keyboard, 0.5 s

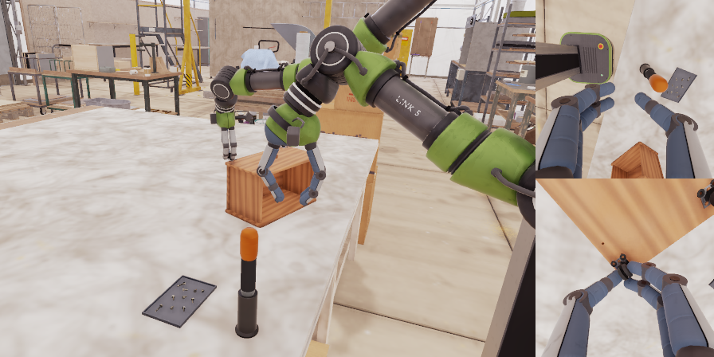R -111 364 1167, 9 99 -5, 28 -7 -96, 2, tips 0 -11 146, 12 12 147, -12 5 145. L 52 256 608, 5 100 -7, -99 6 14, 26, tips 0 22 145, 12 -21 146, -12 -21 147. Base. Camera 565, 1 35 94, 100 -4 0

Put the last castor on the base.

R> d2 f8 w2 j1 x2
